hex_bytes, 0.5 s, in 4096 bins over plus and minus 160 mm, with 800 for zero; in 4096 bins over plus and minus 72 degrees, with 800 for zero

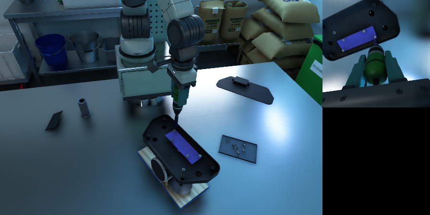R 64 472 538, -1 100 0, -42 0 91, 36. Camera 1517, 1 69 72, 100 -2 0

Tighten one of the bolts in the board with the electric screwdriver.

7EE8047CE800800800B98
